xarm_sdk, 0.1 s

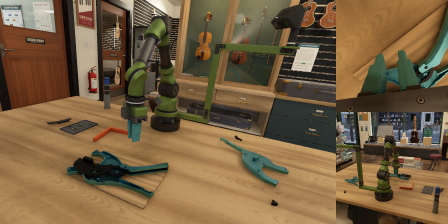R 360 16 93, 1 0 -100, 49 87 0, 22. Camera 854 318 388, -89 -32 -31, -37 93 9
arm.set_servo_cartesian([359.9, 15.9, 93.3, 179.8, 0.5, 150.7])
arm.set_gripper_position(197)

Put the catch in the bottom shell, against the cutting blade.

arm.set_servo_cartesian([327.0, 43.8, 97.6, 179.7, -0.1, 167.5])
